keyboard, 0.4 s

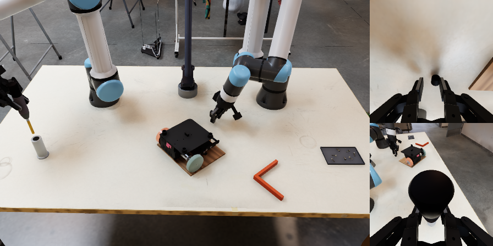R -591 665 893, 75 62 -21, -28 0 -96, 33. L 145 898 1096, -24 94 24, -72 -1 -70, 33. Camera 937, 0 65 76, 100 0 0

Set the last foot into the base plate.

R> x10 L> a5 s3 e1
